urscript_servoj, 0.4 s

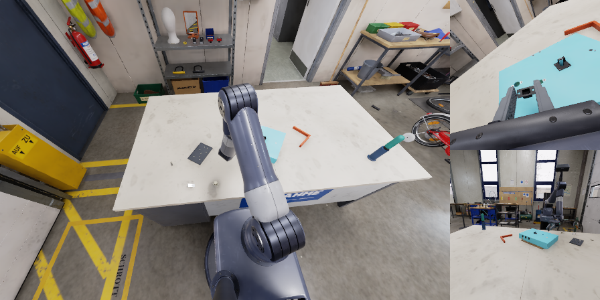R joints -14 62 101 -122 58 -8, 595 -32 125, 74 -56 -37, -63 -76 -12, 32. Torso joints 545. Base. Head -6 54. Camera 14 146 801, 58 -6 -81, -10 -99 0
servoj([-0.2464, 1.0831, 1.7576, -2.1298, 1.0175, -0.1417])
rq_move(180)
set_torso([0.545])
set_base([0.000, 0.000, 0.0000])
set_head([-0.1031, 0.9414])

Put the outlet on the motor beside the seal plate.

servoj([-0.1071, 1.1416, 1.6932, -2.2934, 0.9982, -0.3785])
rq_move(194)
